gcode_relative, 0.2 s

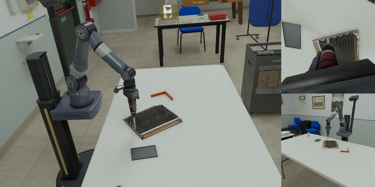R 436 -143 188, 0 0 -100, -62 79 0, 37. Base. Camera 681 -1421 986, -13 87 -48, 99 9 -10

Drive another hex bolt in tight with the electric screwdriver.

G91 G1 X0.0 Y0.0 Z0.0 A0.0 B0.0 C0.0 S0.4
